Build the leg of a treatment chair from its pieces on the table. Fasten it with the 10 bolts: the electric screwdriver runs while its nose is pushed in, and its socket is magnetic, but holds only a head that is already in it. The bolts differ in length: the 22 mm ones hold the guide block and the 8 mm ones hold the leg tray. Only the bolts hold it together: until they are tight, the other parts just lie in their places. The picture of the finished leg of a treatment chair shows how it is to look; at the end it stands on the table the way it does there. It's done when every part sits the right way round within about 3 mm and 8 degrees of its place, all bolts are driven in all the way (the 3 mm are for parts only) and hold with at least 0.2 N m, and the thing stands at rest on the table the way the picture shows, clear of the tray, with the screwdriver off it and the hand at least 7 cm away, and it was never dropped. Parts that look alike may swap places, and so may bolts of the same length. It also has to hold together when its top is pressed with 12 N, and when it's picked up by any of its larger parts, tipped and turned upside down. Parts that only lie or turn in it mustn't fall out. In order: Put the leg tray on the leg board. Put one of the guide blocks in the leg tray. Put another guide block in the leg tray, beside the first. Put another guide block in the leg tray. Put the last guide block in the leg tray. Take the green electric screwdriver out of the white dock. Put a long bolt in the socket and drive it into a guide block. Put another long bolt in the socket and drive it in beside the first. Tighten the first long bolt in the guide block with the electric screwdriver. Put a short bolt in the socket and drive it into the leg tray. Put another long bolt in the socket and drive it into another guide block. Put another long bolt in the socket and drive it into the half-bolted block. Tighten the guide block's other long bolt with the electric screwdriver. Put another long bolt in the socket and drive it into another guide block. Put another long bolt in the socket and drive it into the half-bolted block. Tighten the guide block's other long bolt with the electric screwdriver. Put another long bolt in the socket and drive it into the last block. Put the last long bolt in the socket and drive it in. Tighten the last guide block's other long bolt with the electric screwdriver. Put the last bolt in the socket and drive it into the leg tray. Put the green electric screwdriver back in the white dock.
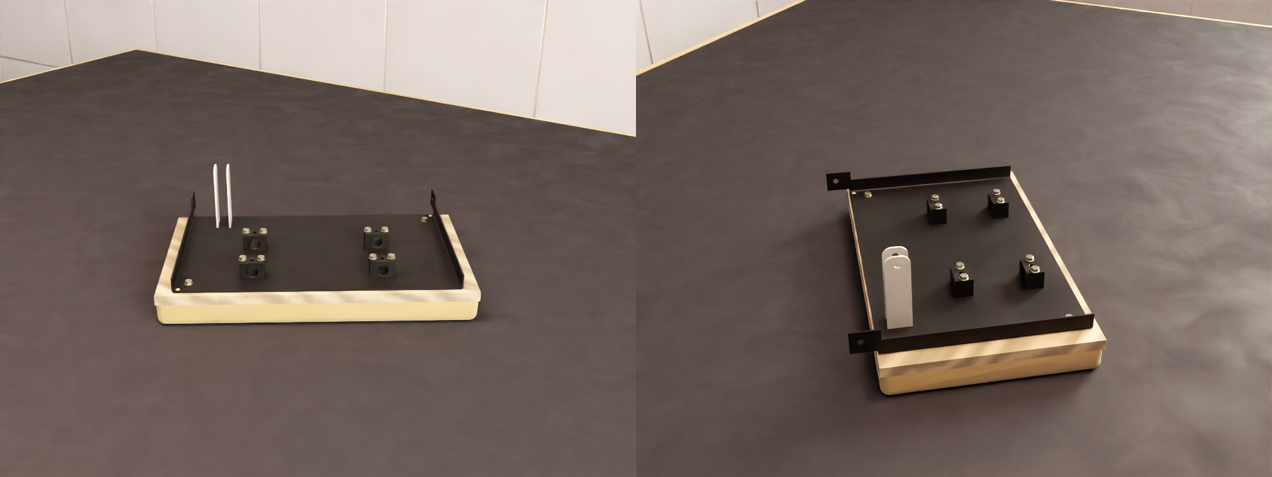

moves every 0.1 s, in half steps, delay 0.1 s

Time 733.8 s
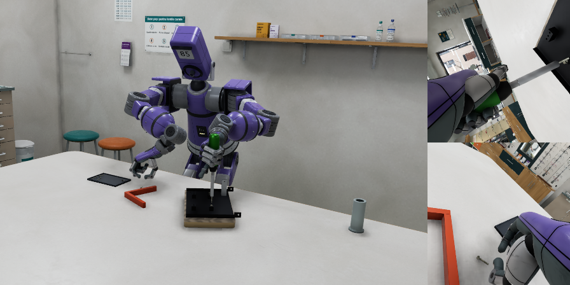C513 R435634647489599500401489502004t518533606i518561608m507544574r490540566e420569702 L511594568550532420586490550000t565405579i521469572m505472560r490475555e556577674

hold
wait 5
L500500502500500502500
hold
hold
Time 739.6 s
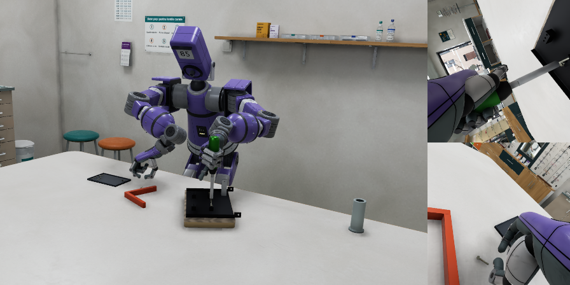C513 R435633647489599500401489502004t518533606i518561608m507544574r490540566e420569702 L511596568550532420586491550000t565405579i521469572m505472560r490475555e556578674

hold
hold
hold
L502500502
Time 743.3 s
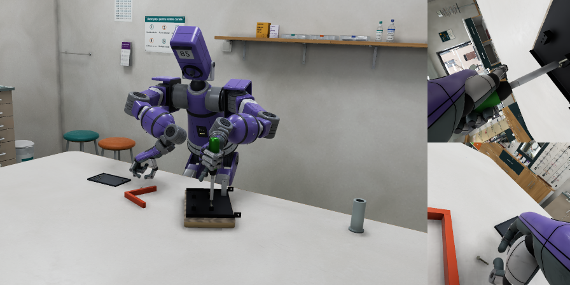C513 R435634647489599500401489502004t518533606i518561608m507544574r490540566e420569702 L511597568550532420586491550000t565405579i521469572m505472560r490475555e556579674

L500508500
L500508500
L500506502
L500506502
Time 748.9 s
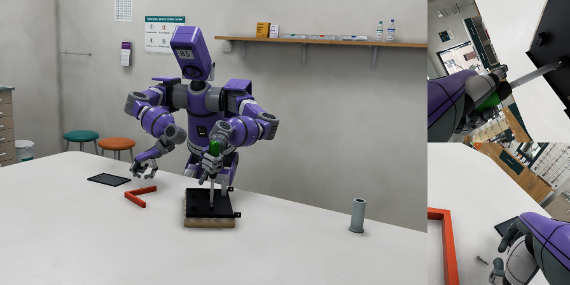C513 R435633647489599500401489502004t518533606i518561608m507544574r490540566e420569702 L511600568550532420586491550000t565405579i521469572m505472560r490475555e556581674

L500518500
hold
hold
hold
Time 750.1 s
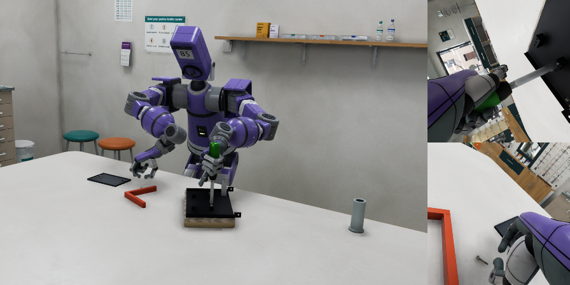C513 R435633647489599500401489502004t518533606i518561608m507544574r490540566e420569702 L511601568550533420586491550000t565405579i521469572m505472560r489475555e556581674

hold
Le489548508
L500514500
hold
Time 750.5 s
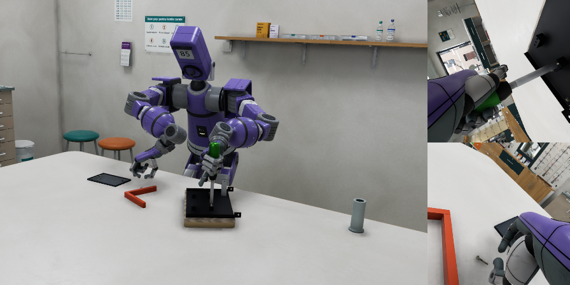C513 R436633647489599500401489502004t518533606i518561608m507544574r490540566e420569702 L511601568550533420586491550000t565405579i521469572m505472560r489475555e554587675

hold
hold
L498514502
hold
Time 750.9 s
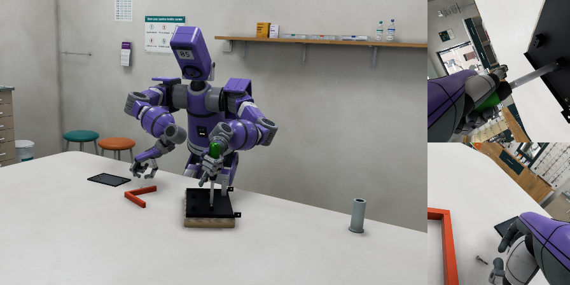C513 R435633647489599500401490502004t518533606i518561608m507544574r490540566e420569702 L511601568550533420586491550000t565405579i521469572m505472560r489475555e554587675

L500514500
L500516500
hold
hold
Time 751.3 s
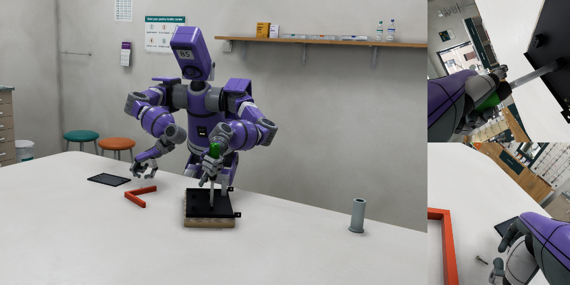C513 R435633647489599500401489502004t518533606i518561608m507544574r490540566e420569702 L511602568550533420586491550000t565405579i521469572m505472560r489475555e554587675

hold
L498514500
hold
hold
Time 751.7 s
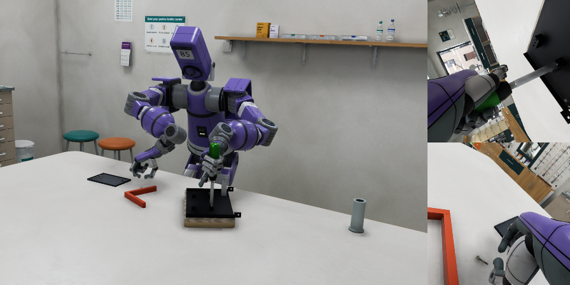C513 R435633647489599500401489502004t518533606i518561608m507544574r490540566e420569702 L511602568550533420586491550000t565405579i521469572m505472560r489475555e554587675

L500514500
hold
L500516500
hold
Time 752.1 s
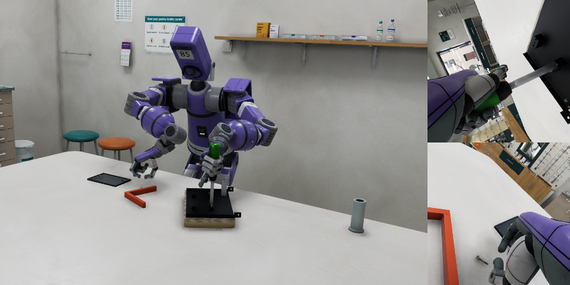C513 R435633647489599500401489502004t518533606i518561608m507544574r490540566e420569702 L511602568550533420586491550000t565405579i521469572m505472560r489475555e554587675

hold
L498514500
hold
L498514500
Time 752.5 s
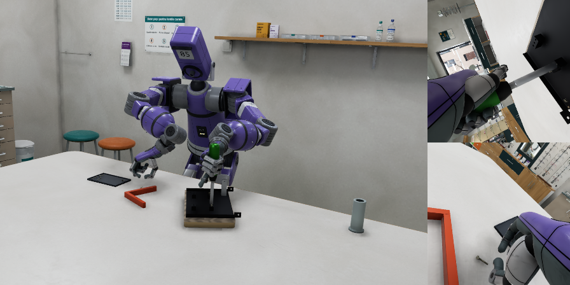C513 R435633647489599500401489502004t518533606i518561608m507544574r490540566e420569702 L511602568550533420586491550000t565405579i521469572m505472560r489475555e554587675

hold
hold
L500516500
hold
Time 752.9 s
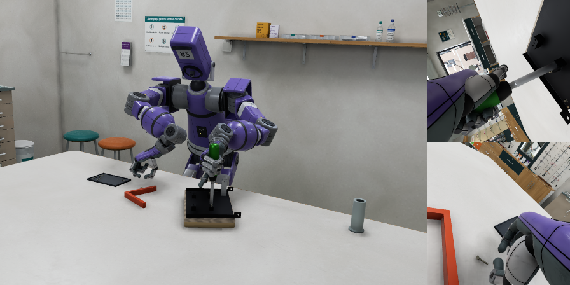C513 R435633647489599500401489502004t518533606i518561608m507544574r490540566e420569702 L511602568550533420586491550000t565405579i521469572m505472560r489475555e554587675

hold
hold
hold
hold
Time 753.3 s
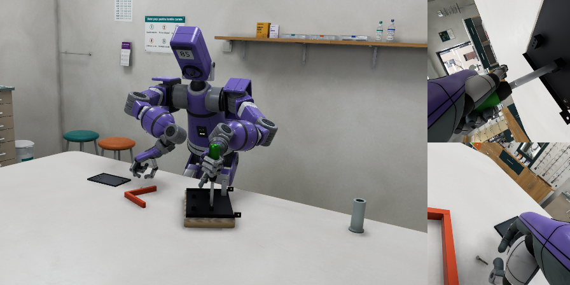C513 R435633647489599500401489502004t518533606i518561608m507544574r490540566e420569702 L511602568550533420586491550000t565405579i521469572m505472560r489475555e554587675

hold
R501508494500498500500
R500516490500494500500
R500526486500494500500 L498514500
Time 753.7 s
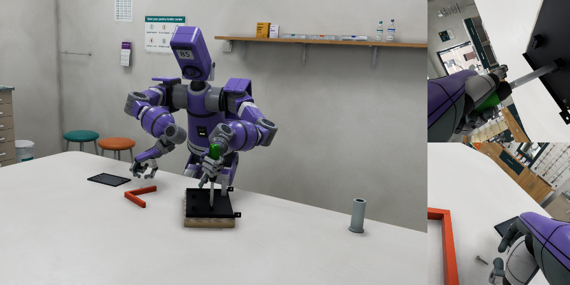C513 R436634647489599500401489501004t518533606i518561608m507544574r490540566e420569702 L511602568550533420586491550000t565405579i521469572m505472560r489475555e554587675

R499532484500494500500 L498516500
R502530486
R501524492500498500500
R499518496
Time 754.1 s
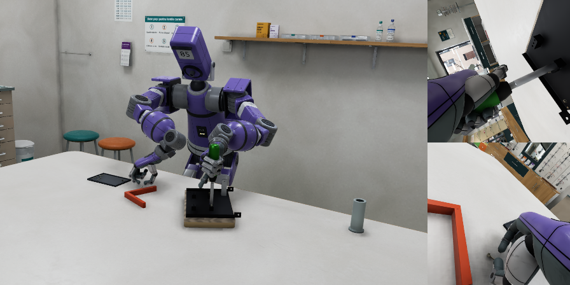C513 R436640644490599500401490497004t518533606i518561608m507544574r490540566e423573702 L511603568550533420586491550000t565404579i521470572m505472560r489475554e554587675

R500514498
R502508498
R502506498
hold
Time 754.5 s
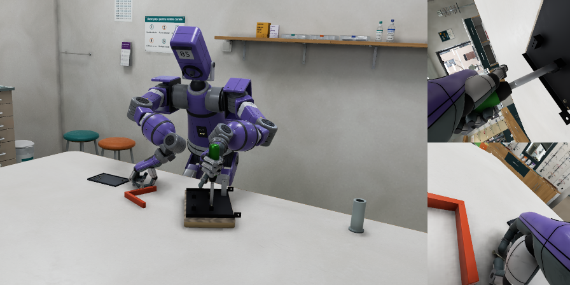C513 R436642644490599499401490497004t518533606i518561608m507544574r490540566e423574702 L511603568550533420586491550000t565404579i521470572m505472560r489475554e554587675

R500504500
Rt500500501
hold
hold
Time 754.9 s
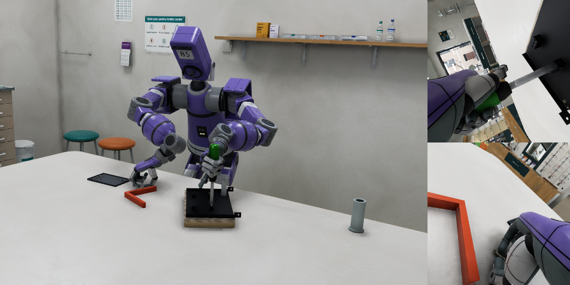C513 R436642644490599499401490497003t518534606i518561608m507544574r490540566e423574702 L511603568550533420586491550000t565404579i521470572m505472560r489475554e554587675

hold
hold
hold
hold
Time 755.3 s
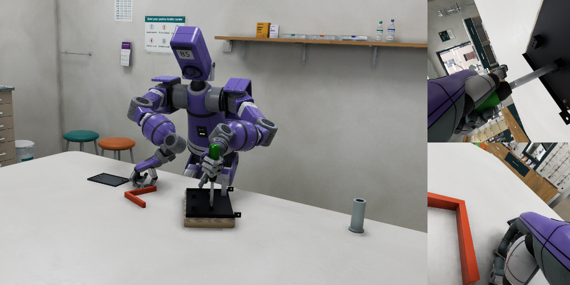C513 R436642644490599499401490497003t518534606i518561608m507544574r490540566e423574702 L511603568550533420586491550000t565404579i521470572m505472560r489475554e554587675

hold
Rt500500501
Rt500502499i500498499m500500499r500500499
R498506498t500504498i501495498m500500497r500500497
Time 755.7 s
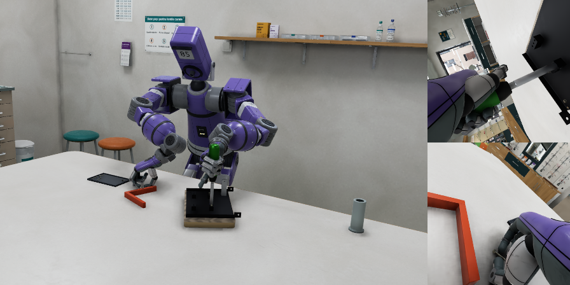C513 R436642644490599499401490497003t518534606i518561608m507544574r490540566e423574702 L511603568550533420586491550000t565404579i521469572m505472560r489475554e554587675

Rt500506498i501494498
Rt500503499i500497499m500500497r500500497
R500504500t500503499i500497499m500500497r500500497
Rt500503499m500500497r500500497
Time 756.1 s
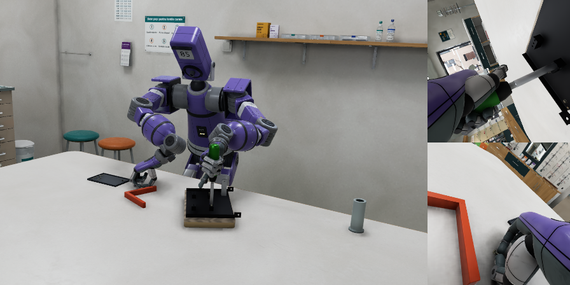C513 R436643644490599499401490497000t518539604i519555606m507544570r490541562e423575702 L511603568550533420586491550000t565404579i521470572m505472560r489475554e554587675

Ri500498500m500500497r500500497
Rt500502500i500497499m500500497r500501497
Rt500503500m500500497
Rm500500497r500501498
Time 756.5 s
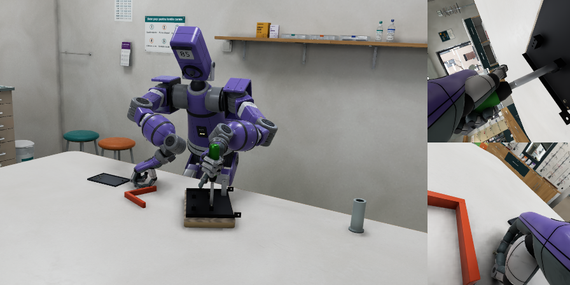C513 R436643644490599499401490497000t518540604i519554606m507544566r490541558e423575702 L511603568550533420586491550000t565404579i521469572m505472560r489475554e554587675

Ri501496499m500500497r500501498
Rm500501498
Rt501503499r500501499
Rt500504499
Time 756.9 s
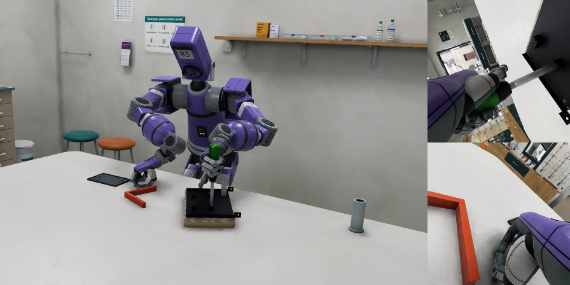C513 R436643644490599499401490497000t518540604i520554607m507545563r490542556e423575702 L511603568550533420586491550000t565404579i521469572m505472560r489475554e554587675

Ri500496498
hold
Rt500503499i500497498
Rt501501500i501498499m500500501r500500501
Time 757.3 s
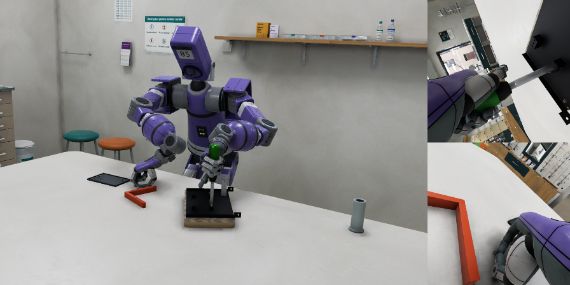C513 R436643644490599499401490497000t517541604i519554607m507545563r490543556e423575702 L511603568550533420586491550000t565404579i521469572m505472560r489475554e554587675

Rm500500502r500499502
Ri500498499m500499503r500499503 L500514500
L498508502
L498502502
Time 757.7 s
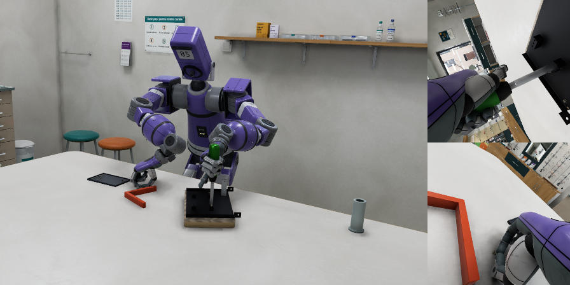C513 R436643644490599499401490497000t518541604i519554607m507544565r490542558e423575702 L511603568550533420586491550000t565404579i521469572m505472560r489475554e554587675

Rm500500501 L498498500
L498498500
hold
hold
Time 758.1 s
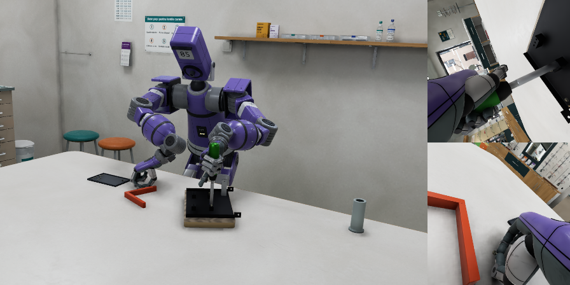C513 R436643644490599499401490497000t518540604i519554607m507544566r490542559e423575702 L511601568550533420586491550000t565404579i521469572m505472560r489475555e554587675

L500508500
L500514500
L500516500
L498516500
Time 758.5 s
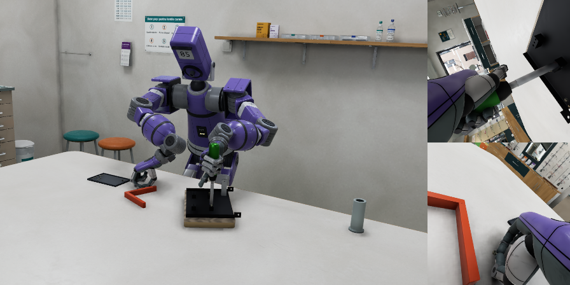C513 R436643644490599499401490497000t518540604i519554607m507544567r490542559e423575702 L511602568550532420586491550000t565404579i521469572m505472560r489475554e554587675

L498516498
hold
hold
hold
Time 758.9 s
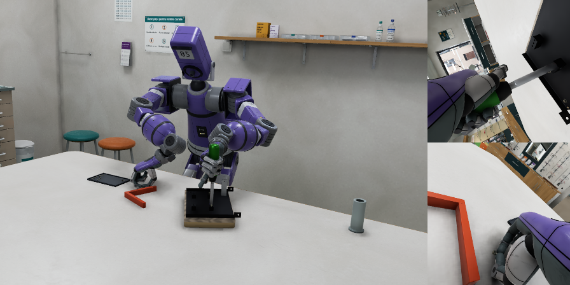C513 R436643644490599499401490497000t518540604i519554607m507544567r490542559e423575702 L511603568550533420586491550000t565404579i521469572m505472560r489475554e554587675

hold
hold
hold
hold
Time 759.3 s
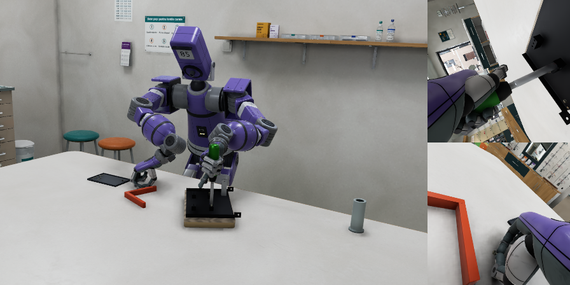C513 R436643644490599499401490497000t518540604i519554607m507544567r490542559e423575702 L511603568550533420586491550000t565404579i521469572m505472560r489475554e554587675

hold
hold
L500512500
L500508502
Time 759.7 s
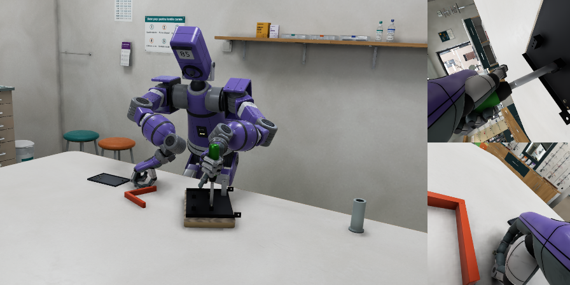C513 R436643644490599499401490497000t518540604i519554607m507544567r490542559e423575702 L511603568550533420586491550000t565404579i521469572m505472560r489475554e554587675

L500502502
L498492500
L498486498
L497482496
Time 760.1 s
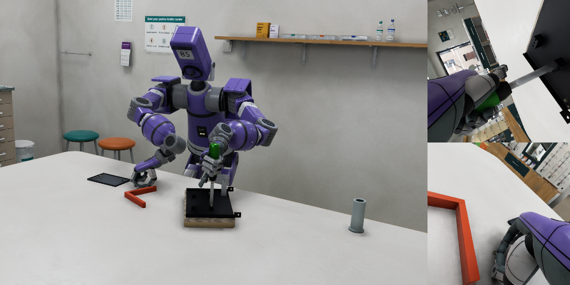C513 R436643644489599499401489497000t518540604i519554607m507544567r490542559e423575702 L511601568550533420586491550000t565404579i521469572m505472560r490475555e554587675

L501476492
L501474484502500500500
L503490479
L501496482
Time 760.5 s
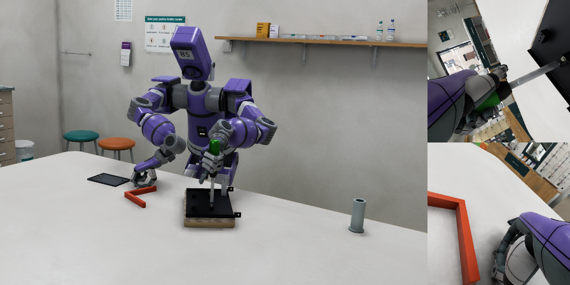C513 R436643644490599499401489497000t518540604i519554607m507544567r490542559e423575702 L511598566551532420586490550000t565405579i521469572m505472560r490475555e552584674

L502500489
hold
hold
hold
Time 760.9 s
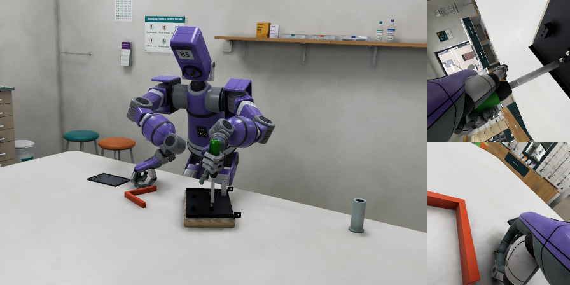C513 R436643644490599499401490497000t518540604i519554607m507544567r490542559e423574702 L511598564551533420586490550000t565405579i521469572m505472560r490475555e551584673

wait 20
L498504500
L496508501
L496510501
L498508500
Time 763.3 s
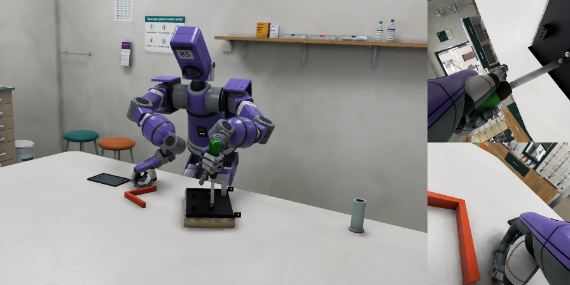C513 R436643644490599499401489497000t518540604i519554607m507544567r490542559e423575702 L511599564551533420586489550000t565405579i521469572m505472560r490475555e551585674

L500506500
L500506500
hold
hold
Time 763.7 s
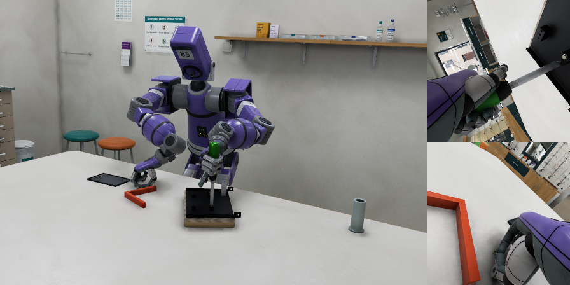C513 R436643644490599499401490497000t518540604i519554607m507544567r490542559e423575702 L511600564551533420586490550000t565405579i521469572m505472560r490475555e550585674

hold
hold
hold
hold
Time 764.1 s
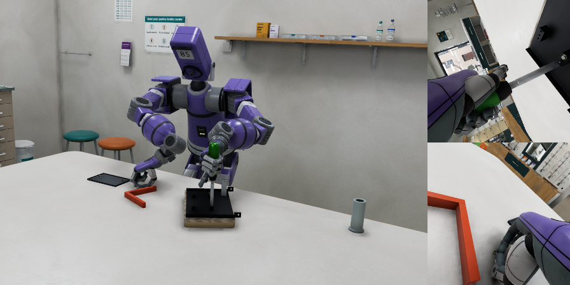C513 R436643644490599499401490497000t518540604i519554607m507544567r490542559e423575702 L511600564551533420586489550000t565405579i521469572m505472560r490475555e550585674

hold
L498498500
L498502500
L498510500
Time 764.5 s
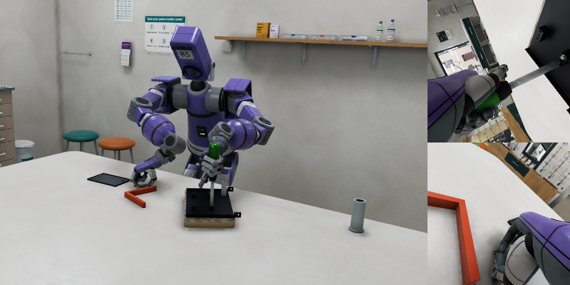C513 R436643644490599499401489497000t518541604i519554607m507544567r490542559e423574702 L511601564551533420586489550000t565405579i521469572m505472560r490475555e550585674

L500520500
L500528500
hold
hold
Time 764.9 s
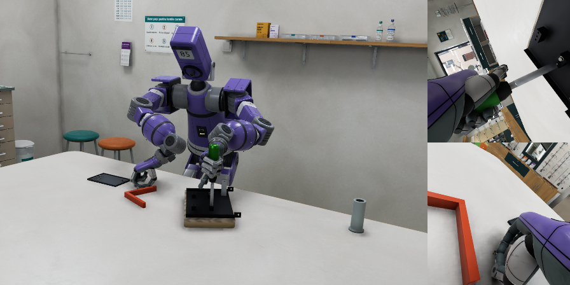C513 R436643644490599499401490497000t518540604i519554607m507544567r490542559e423575702 L511602564550533420586490550000t565405579i521469572m505472560r489475555e550586674

L500518498
hold
hold
hold
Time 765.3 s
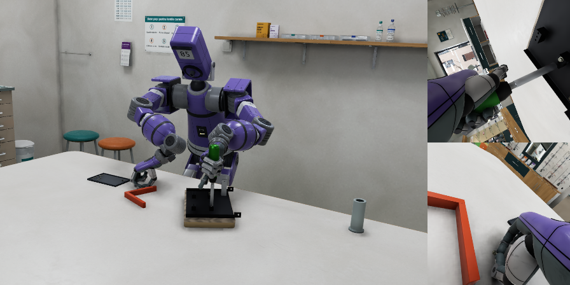C513 R436643644490599499401490497000t518540604i519554607m507544567r490542559e423575702 L511602564550534420586490550000t565405579i521469572m505472560r489475555e550586674

hold
hold
hold
L498514500e493524505
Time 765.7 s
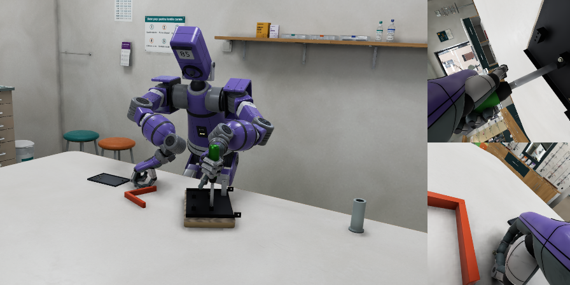C513 R436643644490599499401490497000t518540604i519554607m507544567r490542559e423575702 L511602564550534420586490550000t565405579i521469572m505472560r489475555e550586674

hold
L500516500
hold
hold
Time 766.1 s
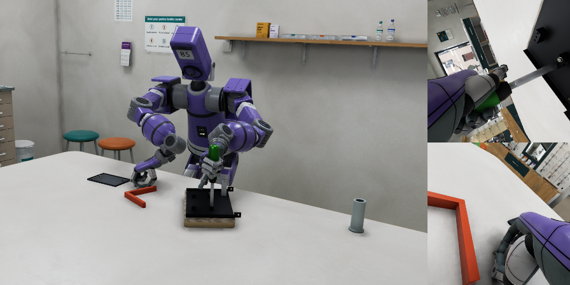C513 R436643644490599499401490497000t518540604i519554607m507544567r490542559e423575702 L511602564550533420586490550000t565405579i521469572m505472560r489475555e549588674

hold
hold
L498516500
hold
